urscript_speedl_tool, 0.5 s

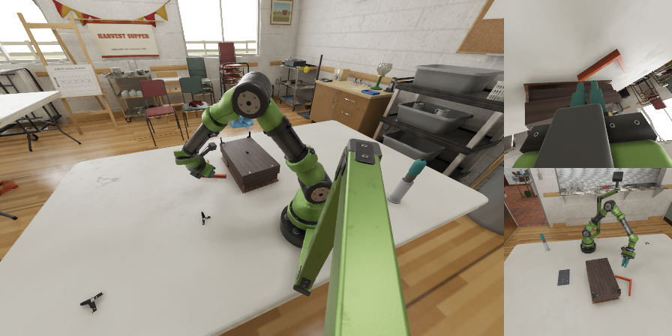R -185 473 594, 14 79 60, -87 -20 46, 13. Camera 561, 0 60 80, 100 0 0

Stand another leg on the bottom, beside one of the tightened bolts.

speedl(in_tool([0.161, -0.089, -0.141, 0.29, 0.59, 0.07]), a=5)
rq_move(209)
